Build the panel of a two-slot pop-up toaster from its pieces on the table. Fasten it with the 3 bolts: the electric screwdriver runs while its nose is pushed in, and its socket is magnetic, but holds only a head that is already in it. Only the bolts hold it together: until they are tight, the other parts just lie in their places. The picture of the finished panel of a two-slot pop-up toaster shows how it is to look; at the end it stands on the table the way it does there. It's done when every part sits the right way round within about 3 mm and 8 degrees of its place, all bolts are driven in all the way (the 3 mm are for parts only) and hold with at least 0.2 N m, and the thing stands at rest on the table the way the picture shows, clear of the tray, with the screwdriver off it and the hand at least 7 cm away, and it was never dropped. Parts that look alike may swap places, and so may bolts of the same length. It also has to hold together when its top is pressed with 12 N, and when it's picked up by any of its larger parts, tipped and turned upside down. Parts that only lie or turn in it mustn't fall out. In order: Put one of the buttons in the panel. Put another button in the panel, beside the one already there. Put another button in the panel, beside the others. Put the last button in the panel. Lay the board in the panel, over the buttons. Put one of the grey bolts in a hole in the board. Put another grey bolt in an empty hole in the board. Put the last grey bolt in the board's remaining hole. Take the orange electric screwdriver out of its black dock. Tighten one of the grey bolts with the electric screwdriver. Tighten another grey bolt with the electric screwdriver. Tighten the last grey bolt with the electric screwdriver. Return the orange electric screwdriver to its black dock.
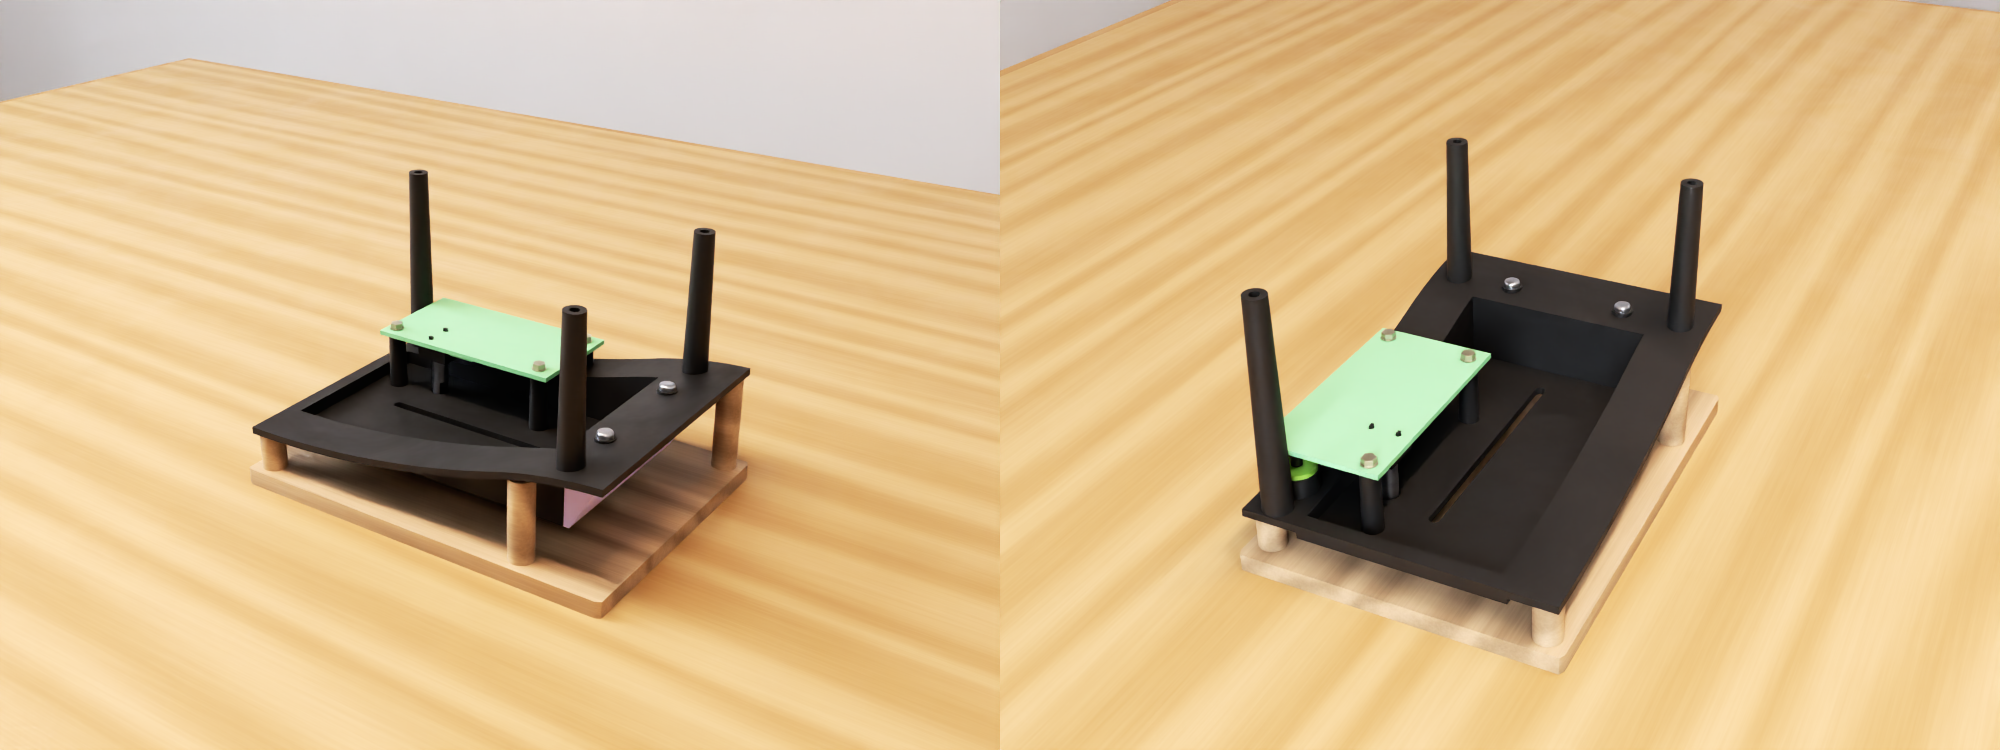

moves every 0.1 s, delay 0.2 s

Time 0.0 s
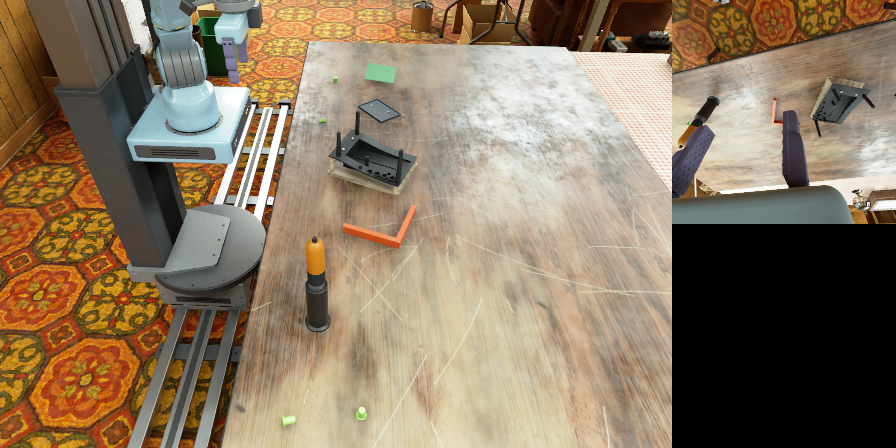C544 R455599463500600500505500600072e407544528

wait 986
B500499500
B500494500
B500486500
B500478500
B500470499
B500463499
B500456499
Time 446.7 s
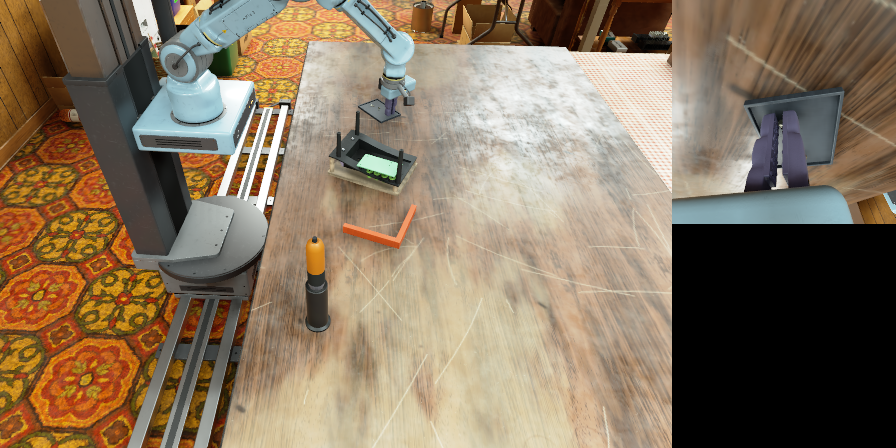C544 R539687565497600505421501438005e478585549

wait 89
R500500500
R500495500
R500486499500501500500
R500475496500504500500
R499471493499509500500
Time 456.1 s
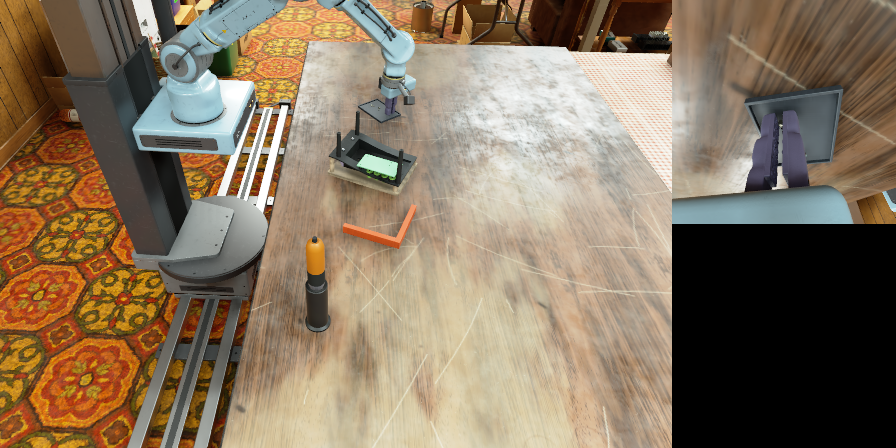C544 R539684565497600505421501439005e477583549

R497479489498519499500
R496489485498528499500
R496495482498531499500
R496495481498530500500
R494495480497530500500
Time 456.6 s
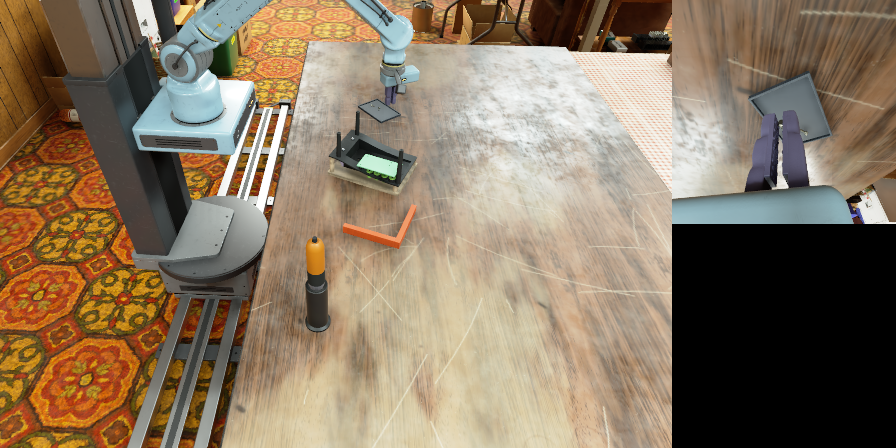C544 R537675558500600502404501473005e471576550

R494496480497531500500
R495495481497531500500
R496496481497530501500
R494495482498531501500
R494495483498531501500
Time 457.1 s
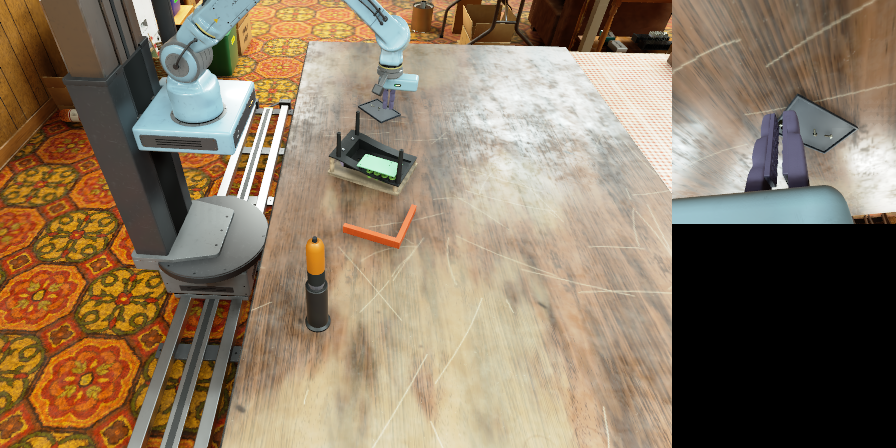C544 R535672548499600497405500530005e469573552

R494494481498531501500
R495495481498530501500
R495495480498530501500
R496496481499530502500
R494496481500531502500
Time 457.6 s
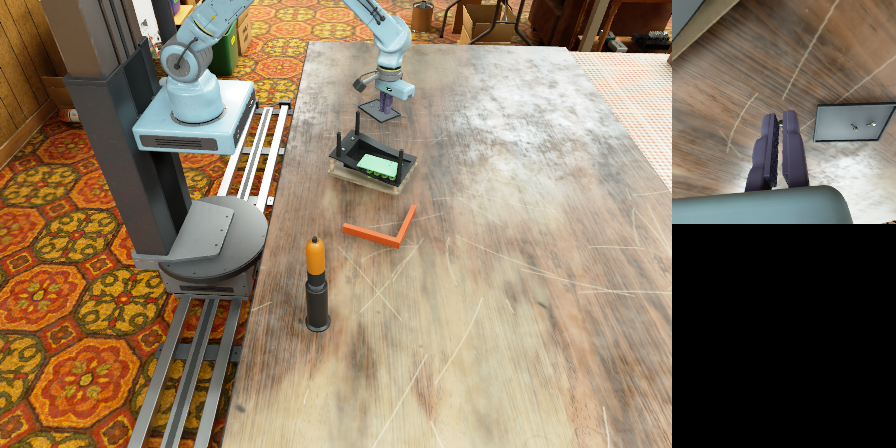C544 R532669537496600495438501578005e468572554

R493496481499531501500
R495495481499531501500
R496496482500530502500
R495497481500530502500
R494496481500530502500
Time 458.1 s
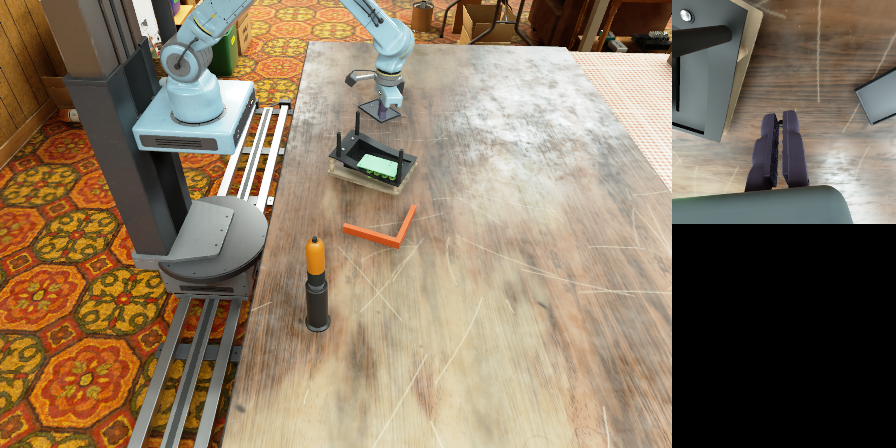C544 R529667527491600499492500600005e469573552

R495496481500530502500
R496496482501531503500
R495495483503530506500
R495494482505529508500
R496494482507528509500
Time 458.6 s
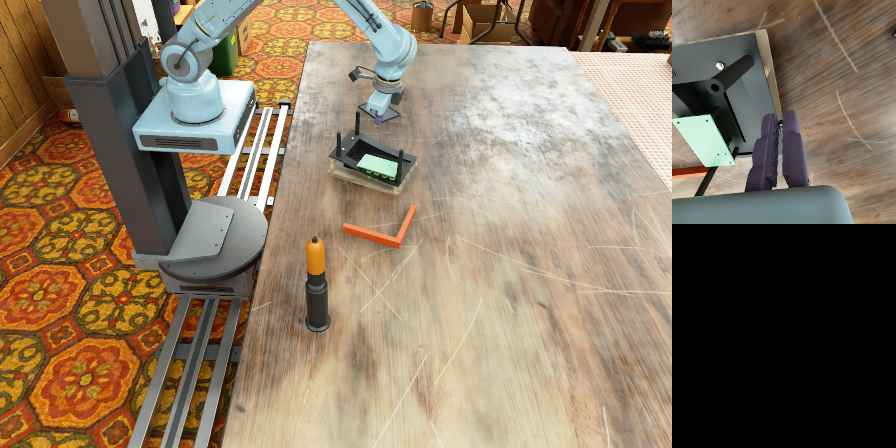C544 R526664517486599508548500588005e471575549

R496496483510527511500
R496497484513525512500
R496497484516523512500
R495496485518522511500
R496496485519522509500
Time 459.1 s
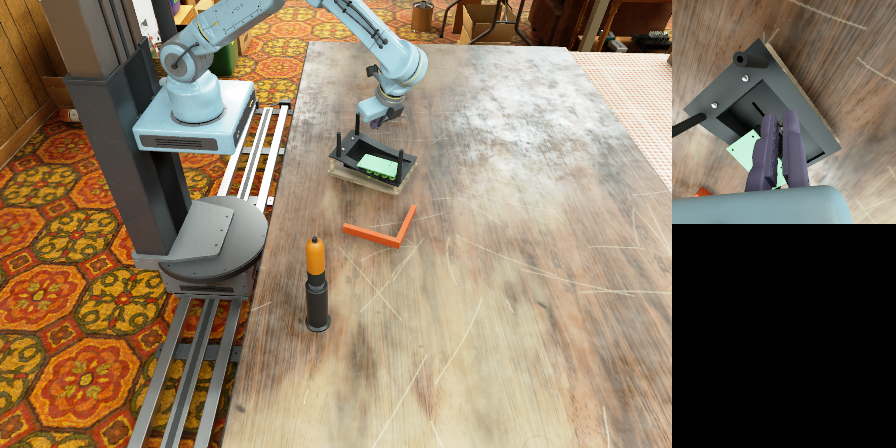C544 R524662508477590536584500554005e475586535

R496497486520523507500
R495498486521523506500
R496498487522522504500
R497497487522522502500
R497498487522523501500
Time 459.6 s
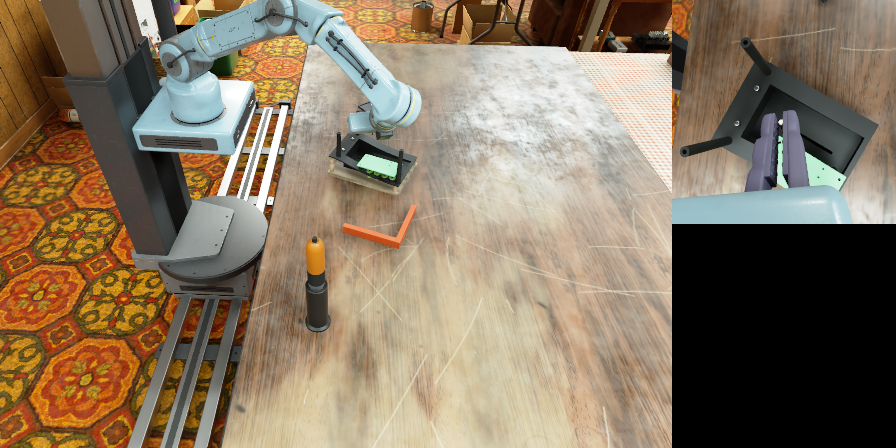C544 R522660500490566574599500514005e472598516

R497499486521523499500
R497501485521522497500
R496507487518519496500
R498518492511512497500
R500526497505506498500
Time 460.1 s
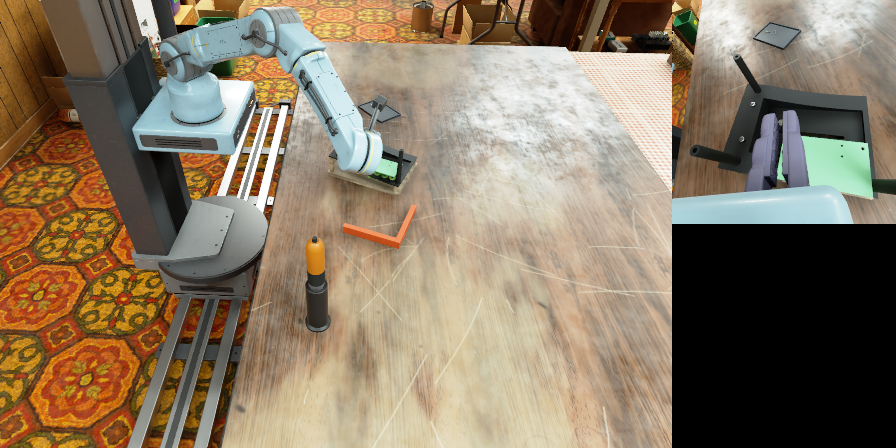C544 R520660493525533591596500473005e466603503

R500523499
R499514499
R499506500
hold
hold
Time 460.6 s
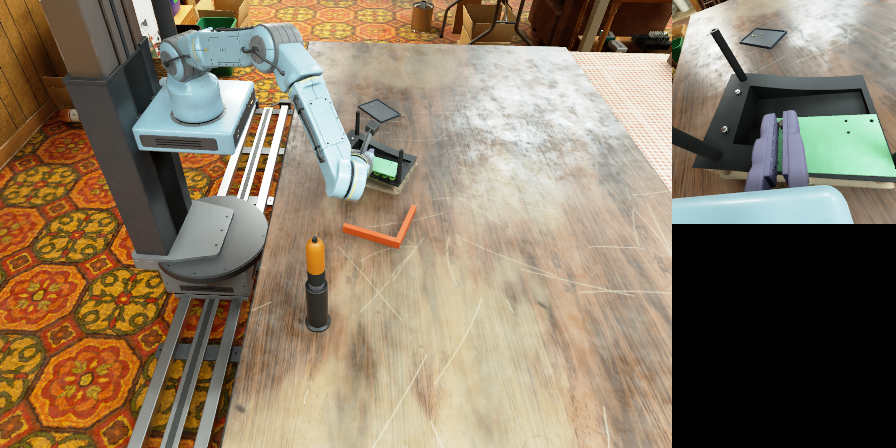C544 R520670492530528591595500468006e467609501

hold
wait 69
R501501502
R501502505500500499500
R501502507499500498500
R501502506
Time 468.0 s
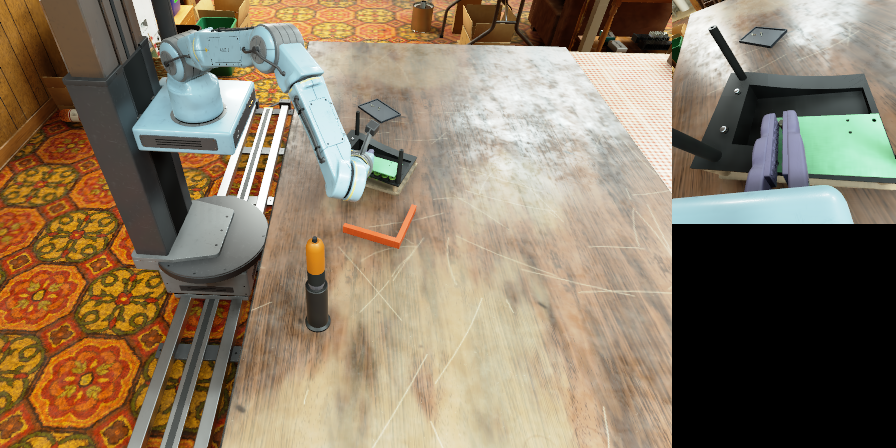C544 R520670493531528591595499468005e467609501

R501501504
R500501501
hold
hold
hold
hold
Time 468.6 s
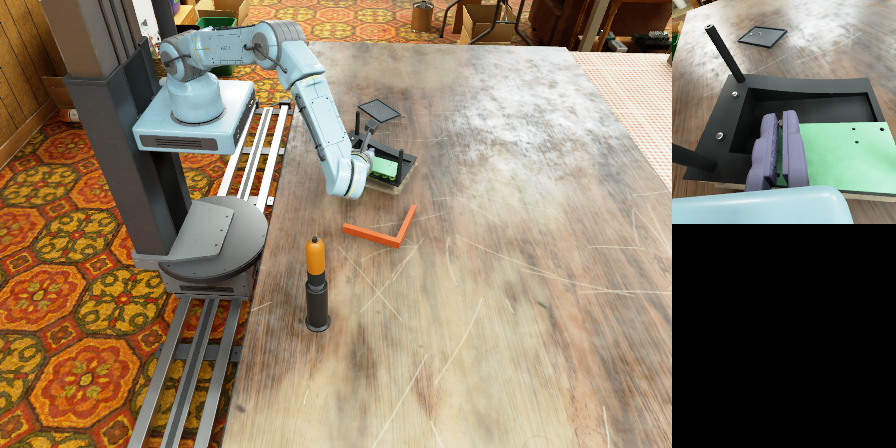C544 R520671494531529591595498468005e468608503

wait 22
R500500500500501500500
R500500500499502500500
R500501500
R500502500
R500502500
R500502500
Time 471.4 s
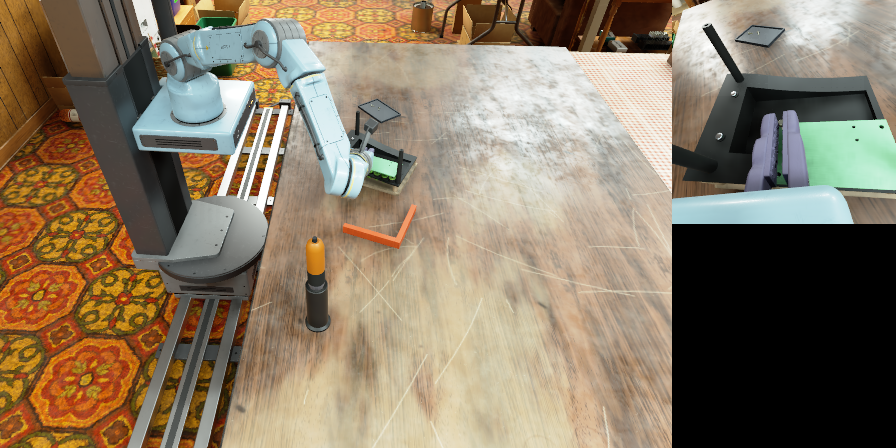C544 R520671494532530590594497467006e468607503

R500502500
R500502500
hold
hold
hold
hold
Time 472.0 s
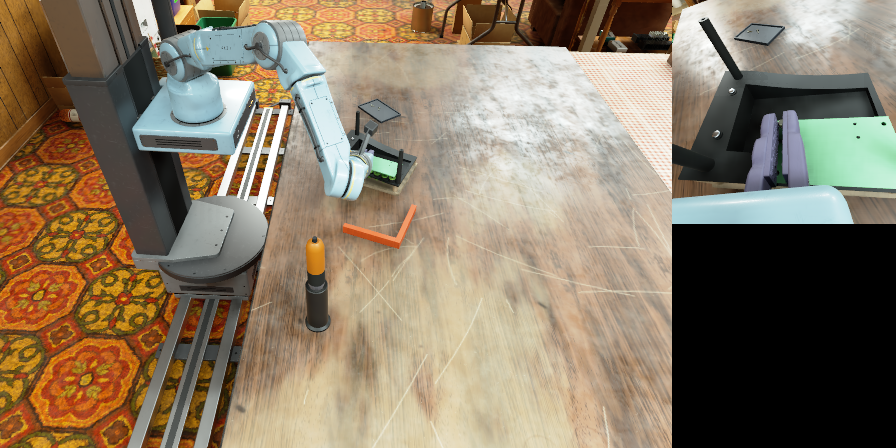C544 R520672494532530590594497467005e468608503

Re490497490
hold
hold
hold
hold
hold
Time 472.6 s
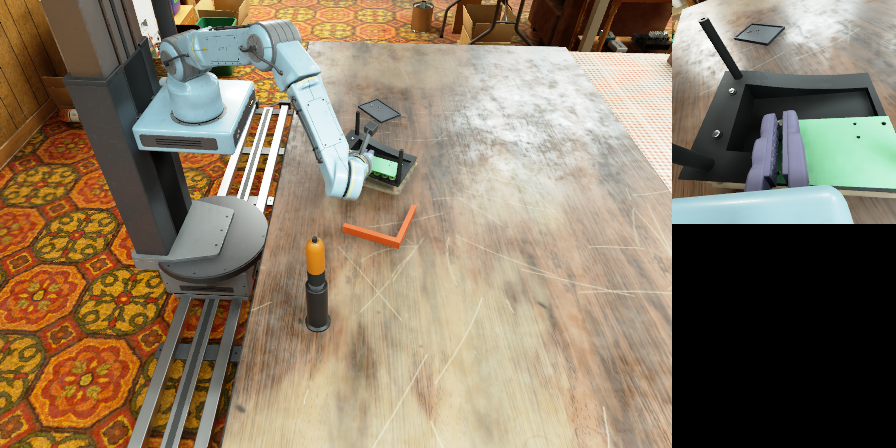C544 R520672494532530590594497467005e466607500

hold
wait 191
R500500500500500500506
hold
hold
hold
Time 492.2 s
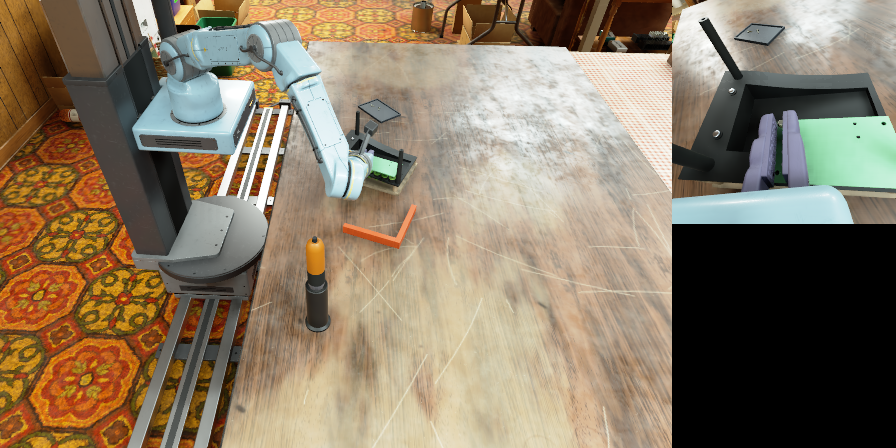C544 R520672494532530590594497467011e466607500

hold
R501497500
R502494500
R501487499
R500481500500500500503
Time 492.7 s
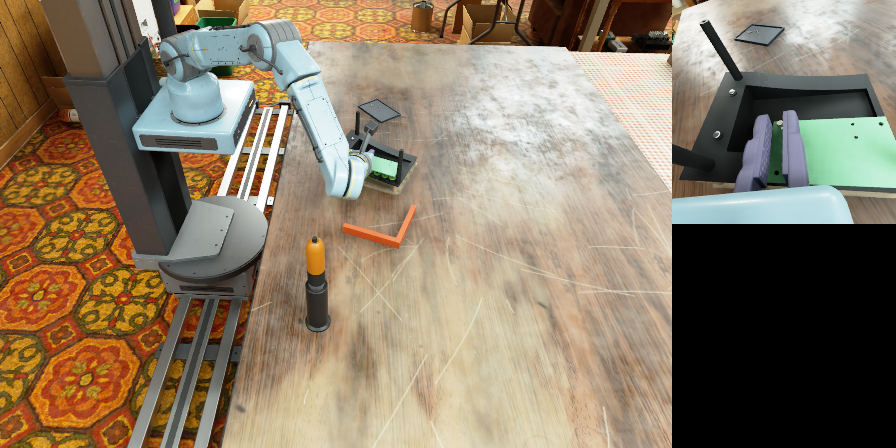C544 R520671494532530590594497467012e465606501

R500472505498497501500
R501465513494493502497
R502468525489487502500
R502475536484481503500
R503480542482477503500
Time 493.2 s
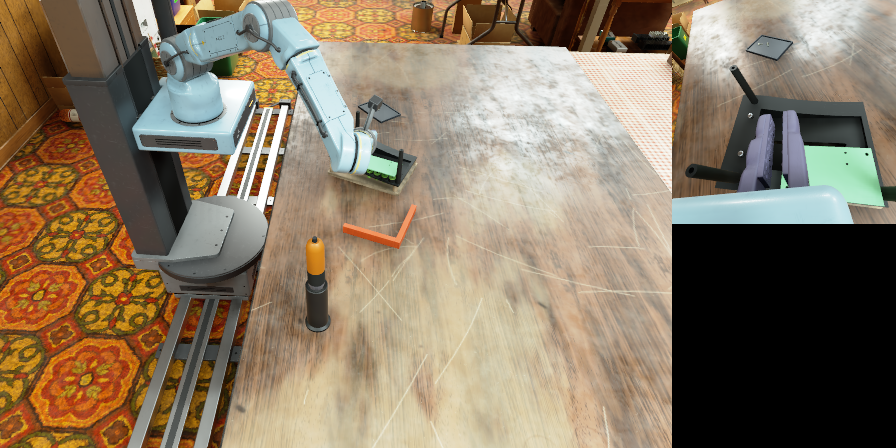C544 R521656500522538590597497477010e464594508

R502481543481477502500
R502486543480477500500
R501490543480477498500
R503495542481477496500
R504497542482476495500
